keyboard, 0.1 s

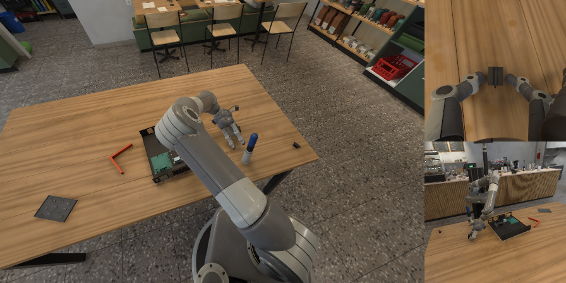R 139 763 605, 61 79 3, 9 -3 -100, 41, tips 0 -33 176, 30 124 157, 0 31 178, -30 125 157. Base. Head 12 56. Camera 792, 0 83 56, 100 0 0

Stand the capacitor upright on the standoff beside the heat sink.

-
